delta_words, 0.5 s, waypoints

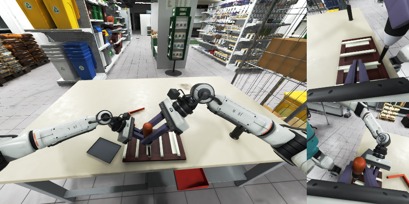R -37 348 230, -74 65 -18, -24 0 97, 36. L -23 500 316, 74 67 3, 4 0 -100, 8. Base. Head -4 38. Camera 538, 0 61 79, 100 0 0

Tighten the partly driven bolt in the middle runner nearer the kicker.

R right 1 away 3 tipaway 0 close 10 L down 1 tipaway 0 open 1 B500500500
